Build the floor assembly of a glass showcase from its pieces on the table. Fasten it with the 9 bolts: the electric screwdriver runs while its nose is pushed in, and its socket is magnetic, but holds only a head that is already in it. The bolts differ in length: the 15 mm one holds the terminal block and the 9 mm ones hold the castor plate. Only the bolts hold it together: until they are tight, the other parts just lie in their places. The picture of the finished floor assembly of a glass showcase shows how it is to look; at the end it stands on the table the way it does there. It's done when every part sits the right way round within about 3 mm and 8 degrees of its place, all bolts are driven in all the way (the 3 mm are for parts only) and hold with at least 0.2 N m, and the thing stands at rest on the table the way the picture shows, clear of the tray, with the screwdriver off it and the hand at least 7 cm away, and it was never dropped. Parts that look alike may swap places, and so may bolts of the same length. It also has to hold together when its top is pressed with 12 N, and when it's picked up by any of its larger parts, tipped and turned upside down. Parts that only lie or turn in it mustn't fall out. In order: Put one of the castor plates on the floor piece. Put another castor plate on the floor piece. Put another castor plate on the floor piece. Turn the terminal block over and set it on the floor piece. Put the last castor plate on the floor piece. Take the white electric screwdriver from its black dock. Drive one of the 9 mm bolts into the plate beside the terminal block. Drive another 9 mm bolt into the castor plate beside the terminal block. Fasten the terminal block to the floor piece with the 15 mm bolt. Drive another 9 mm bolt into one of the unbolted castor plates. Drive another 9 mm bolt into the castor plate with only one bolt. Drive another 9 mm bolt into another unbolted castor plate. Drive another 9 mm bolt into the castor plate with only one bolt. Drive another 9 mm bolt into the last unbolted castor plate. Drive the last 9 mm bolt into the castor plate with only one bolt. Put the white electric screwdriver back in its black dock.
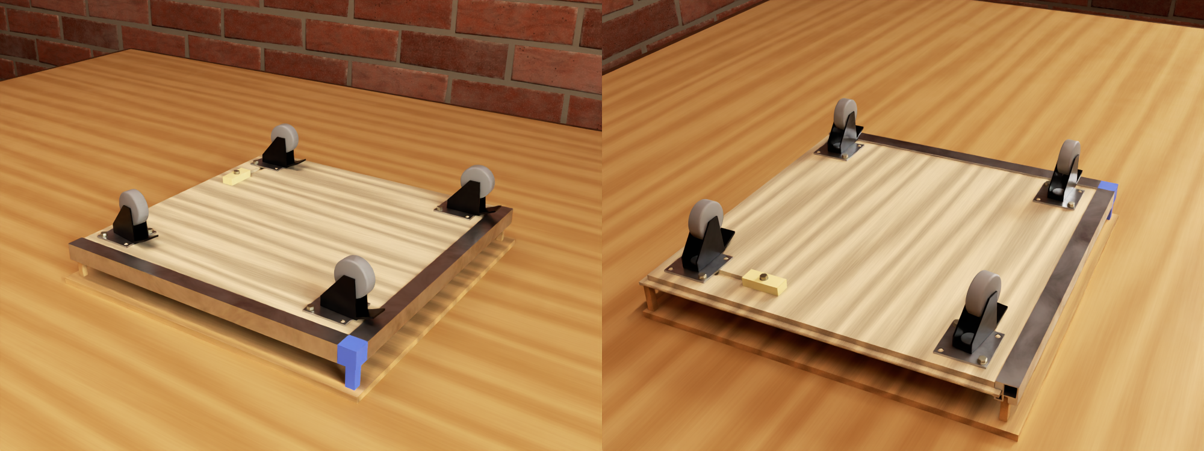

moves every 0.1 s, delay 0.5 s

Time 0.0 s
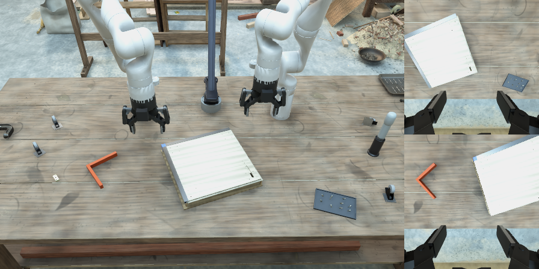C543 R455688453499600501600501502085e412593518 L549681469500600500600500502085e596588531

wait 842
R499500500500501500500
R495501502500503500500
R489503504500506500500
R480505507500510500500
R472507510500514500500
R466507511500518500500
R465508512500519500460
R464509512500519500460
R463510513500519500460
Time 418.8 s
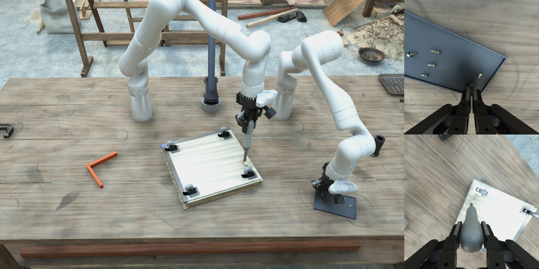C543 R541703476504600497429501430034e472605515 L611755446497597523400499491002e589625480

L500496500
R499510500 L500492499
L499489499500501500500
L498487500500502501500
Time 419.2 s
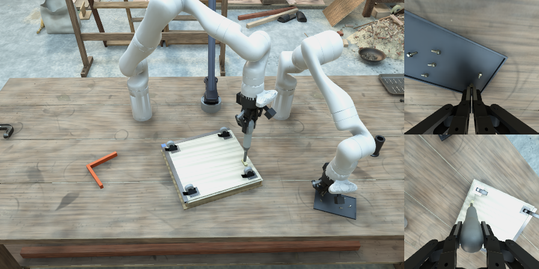C543 R541703476504600497429501430034e472605515 L611755446497597523400499491002e589625480

L497486500500503503500
L496486500499504504500
L494488501499506505500
L491488501498508506500
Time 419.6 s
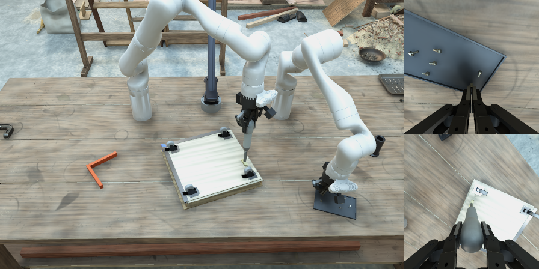C543 R541703476504600497429501430034e472605515 L611753446497597523400499491002e589624480

L491490502498509507500
L491489501498509508500
L491490501498510508500
L490491501497510508500
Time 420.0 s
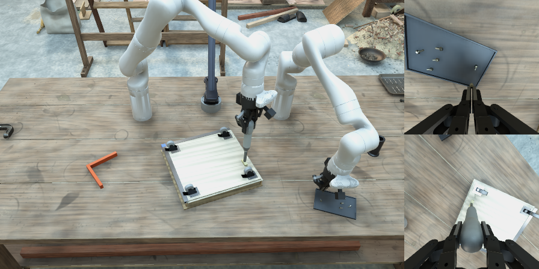C543 R541704476504600497429501430034e472605515 L610748446495597523400496495002e590621483

L491491502497510508500
L491492502497509508500
L491492501496509508500
L490492501496510508500
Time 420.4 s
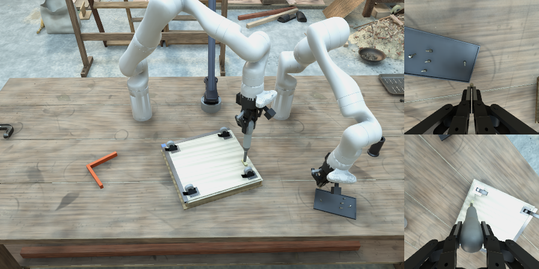C543 R541704476504600497429501430034e472605515 L607743446489597521401487508002e594617486

L490493501496510508500
L490494502496510508500
L491494501495509508500
L490494501495509508500
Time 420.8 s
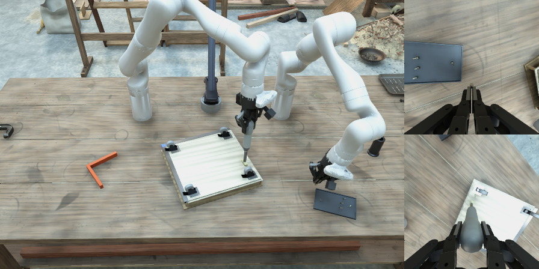C543 R541704476504600497429501430034e472605515 L603739447481596519405477522002e598614489

L490494501495509507500
L490495501495510507500
L490496501495510507500
L491496502495509507500
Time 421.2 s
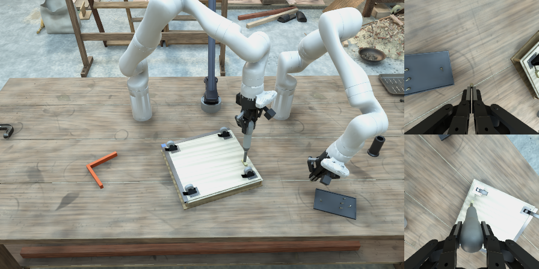C543 R541704476504600497429501430034e472605515 L599736448473595517413468538002e603611492

L490496502494509508500
L490497501493509508500e508498504
L490498501494509507500
L490498501494509506500
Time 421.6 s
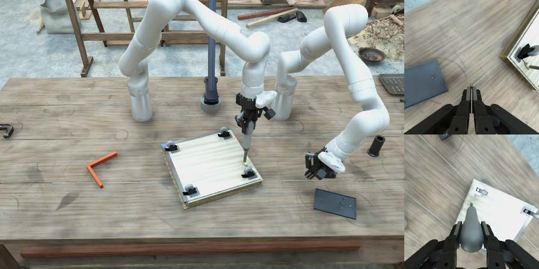C543 R541704476504600497429501430034e472605515 L594734448465593514423463552002e607610495

L491498501493508507500
L490499501493508507500
L490499501493508507500
L490500501493509506500
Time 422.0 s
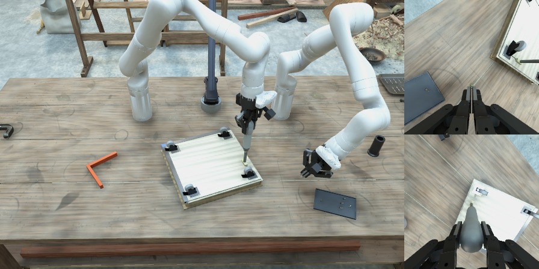C543 R541704476504600497429501430034e472605515 L590732449457590512435460565002e611609497

L492501501492508506500
L490501501492508507500
L490501501492508507500
L491501501492508506500
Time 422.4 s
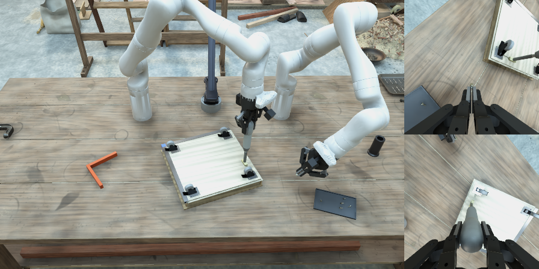C543 R541704476504600497429501430034e472605515 L586732450450586509447461576002e615609498

L490502502492508506500
L491502501491508506500
L491503501491508506500
L491503501491507506500
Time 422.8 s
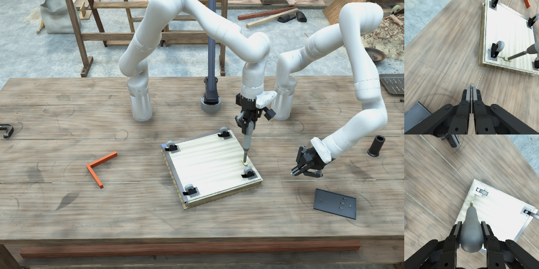C543 R541704476504600497429501430034e472605515 L582732450444582507461466586002e620610499

L490504501491507506500
L491503501491507505500
L491504502491507505500
L490504502491507506500
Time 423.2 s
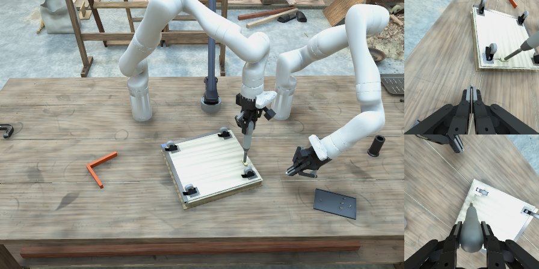C543 R541704476504600497429501430034e472605515 L578733451437578504474474593002e625612499

R500502500 L492505501492506505500
R500497500 L493504501493505504500
R499492500 L495503501494503503500
R499489501 L497502500496502502500
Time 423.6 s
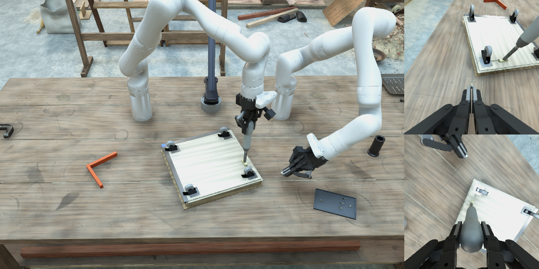C543 R541704476504600497429501430034e472605515 L575734451432573502486485598002e631615499

R500481500 L498501500498501501500
R501475500
R501476499 L500500500
R500475495
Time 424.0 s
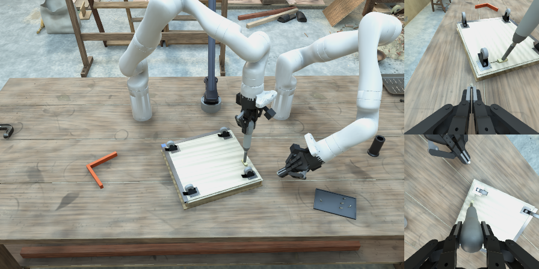C543 R541703476504600497429501430034e472605515 L571736452427568500496496600002e638619499

R500477492
R500486493
R500495496
hold
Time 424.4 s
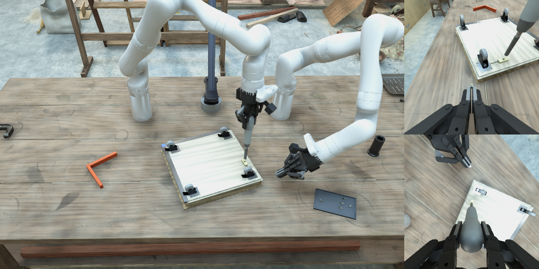C543 R541697476504600497428501430034e471604516 L570737452425567499498500600002e640620499

hold
hold
hold
hold
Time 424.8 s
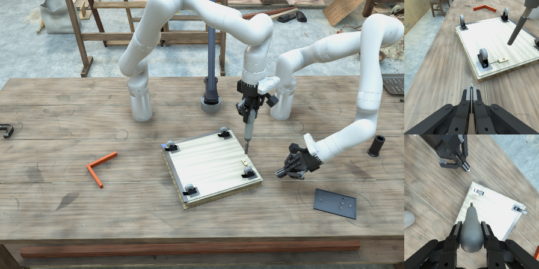C543 R541689474504600497429501430034e471604516 L570737452425567499498500600002e640620499

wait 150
R501498498
R503495494500501498500
R506492487500501495500
R509489478500502491500
R512491471500502488500
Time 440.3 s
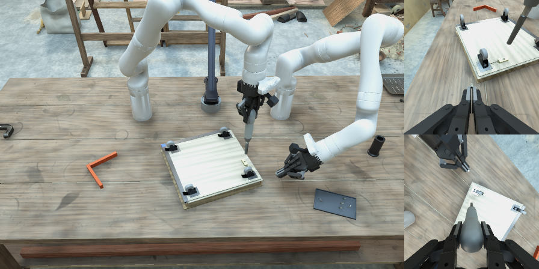C543 R541689473504600497429501430034e471604515 L570737452426567499498500600002e640620499

R513496467501502487500
R513502469500502487500
R512508473500502488500
R510511481500501491500
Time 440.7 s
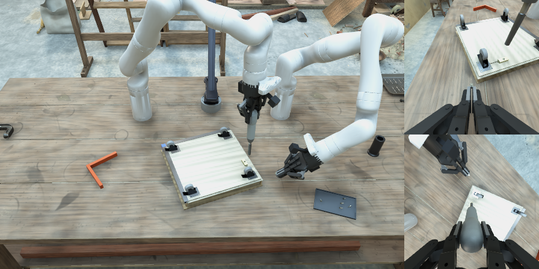C543 R543687470509600497428504431034e471604514 L570737452426567499498500600002e639620499

R507512488500501495500
R505509496
R503506499500500499500
R501503500
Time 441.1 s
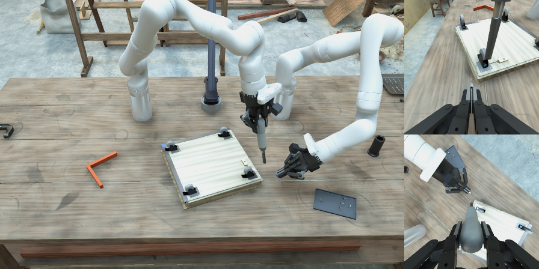C543 R548686457526596497428517433034e466606508 L570737452426567499498500600002e639620499

R500501500
hold
hold
hold
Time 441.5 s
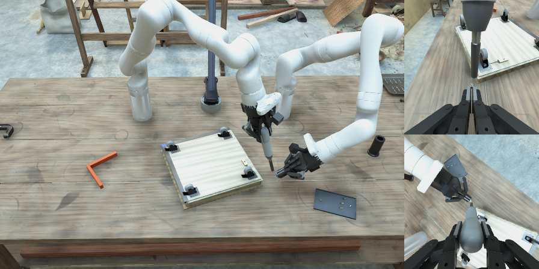C543 R551691452532595497428522434034e464608504 L570737452426567499498500600002e639620499

hold
hold
hold
hold
hold
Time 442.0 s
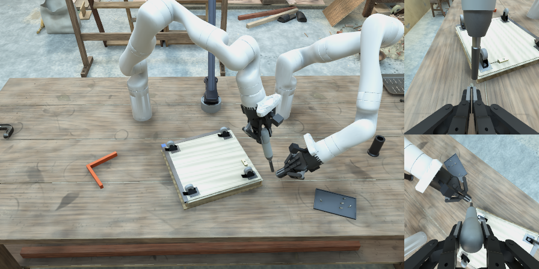C543 R551692452532595497428522434034e464608504 L570737452425567499498500600002e640620499

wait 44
R502499499
R505500498
R506501498
R506501498
R504501497
R502502499
R500502501
R500500503
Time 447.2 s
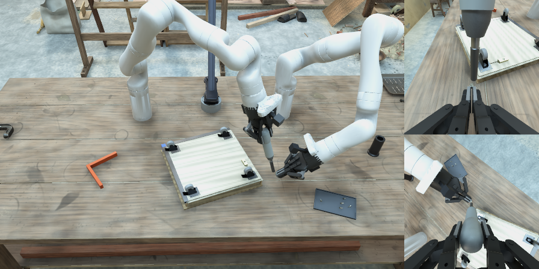C543 R552692452533595497428522434034e465609503 L570737452426567499498500600002e639620499

R500498500
R500498497
R501498498 L501500500
R501498501
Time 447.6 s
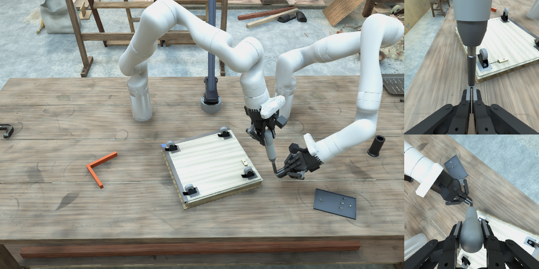C543 R554693451532595497428522434034e467610502 L570737452426567499498500600002e639620499

R501499503
R500500501
hold
hold
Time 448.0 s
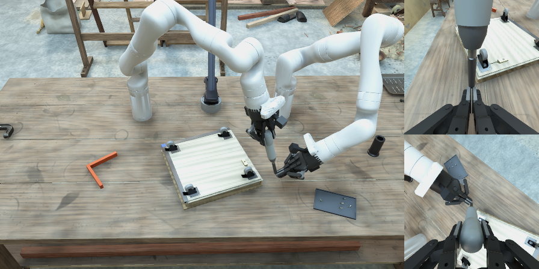C543 R554693451532595497429522434034e467610502 L570737452426567499498500600002e639620499

hold
R500500500
hold
hold
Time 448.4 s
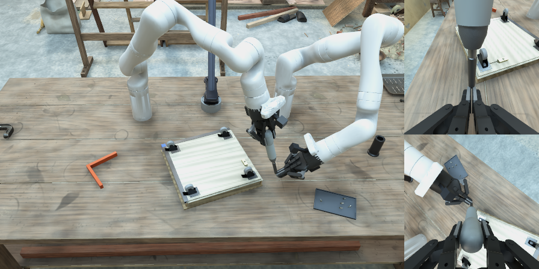C543 R554693451532595496428522434034e467610503 L570737452425567499498500600002e640620499

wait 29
L499500500500500500514
L499500500500500500506
hold
hold
L502499500
R500496500 L505497500
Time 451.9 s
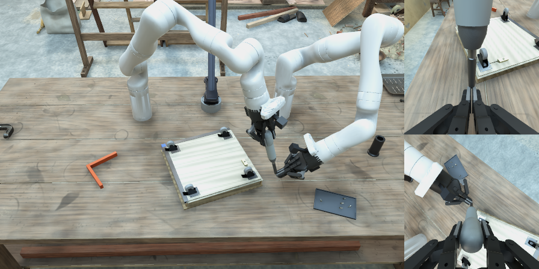C543 R554693451532595497428522434034e467610502 L570737452426567499498500600002e639620499

R498495500 L511494500
R496492503 L519490499500500499500
R494488507500500501500 L527486497501500498497
R490487515500500502500 L535486494502498494500
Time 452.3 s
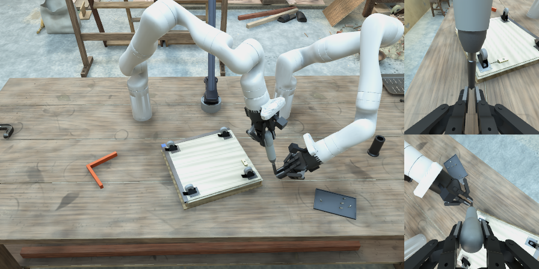C543 R554694451532595497428522434034e467610503 L570737452426567499498500600013e639620499

R486487524499499504500 L540489491503496490500
R482488533499499505500 L543495487504495487500
R480490539500499506500 L547500484505494484500
R478494542500499506500 L548505483505493483500
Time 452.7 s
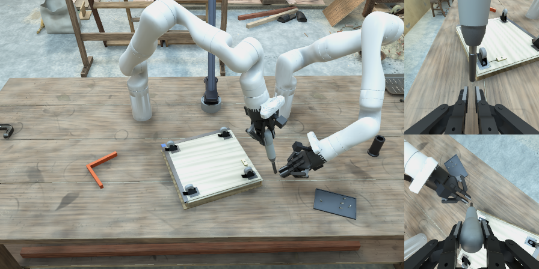C543 R553692452532595497429522434034e467610503 L574734452426567499498500600012e640618501

R478496542500499506500 L548508482504492482500
R479499543500499507500 L549513483504492482500
R478504542500499507500 L549516483503492482500e481502485
R478507542500499506500 L549521483503492482500
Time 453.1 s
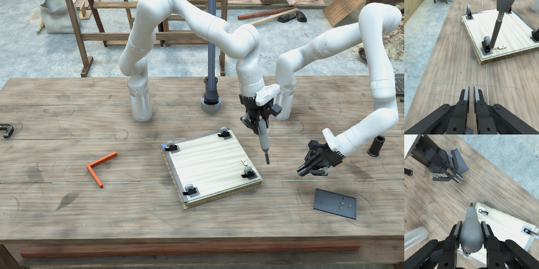C543 R548687461528596496428518433034e463603510 L590730448435576498493497600008e637613505

R478509542500499506500 L546524483502492482500
R479512543501498507500 L540525485501493484500
R480514540501499507500 L531524488501494488500
R483517534501499505500 L520522493500496492500
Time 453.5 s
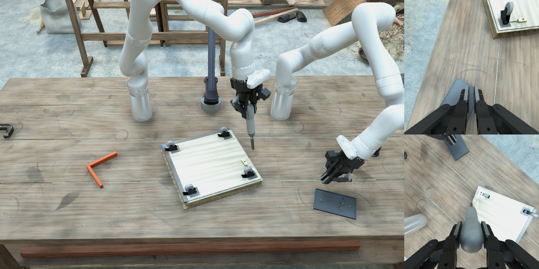C543 R539686479519598496427512432034e458595522 L611733441456590497480494598008e630611502

R487518527500499504500 L511517496500498495500
R491517518 L504511499
R495515511 L501507499
R498510505
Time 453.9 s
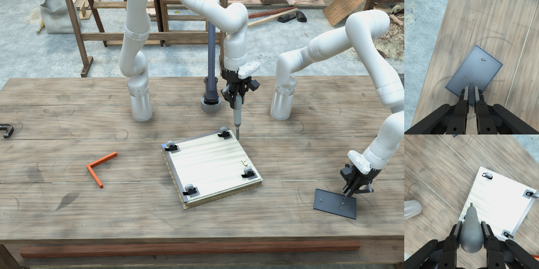C543 R530690496511599496428505431034e454590532 L630741434478597495469497595008e624615495

R499506502
hold
R499500500500500501500
hold
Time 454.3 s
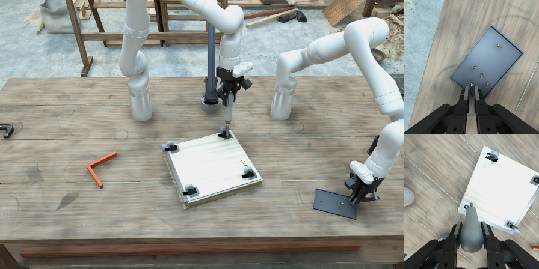C543 R524698508505600497428501430034e453589536 L635749432485599496465499594008e624619491

hold
hold
hold
hold
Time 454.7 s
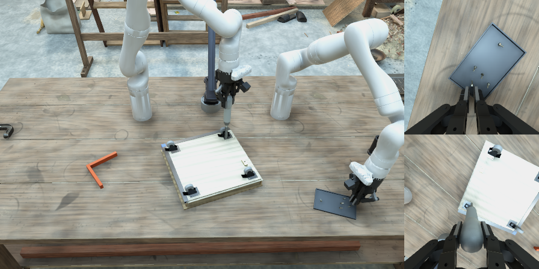C543 R524702510505600497428501430034e453589536 L636749432486599495465499594008e624619491

hold
hold
hold
hold
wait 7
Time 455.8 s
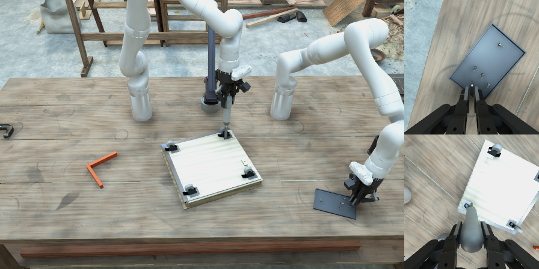C543 R524702510504600497428501430034e453589536 L636749432486599495465499594008e624619491

hold
hold
hold
hold
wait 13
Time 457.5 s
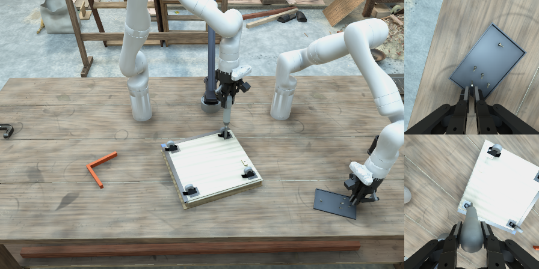C543 R524701510504600497428501430034e453589536 L636749432486599495465499594008e624619491

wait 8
R500500501 L499500500
R500501502 L498501500
R499502503 L496503500
R499502503 L493506498
L491509497
R500500500 L491510497
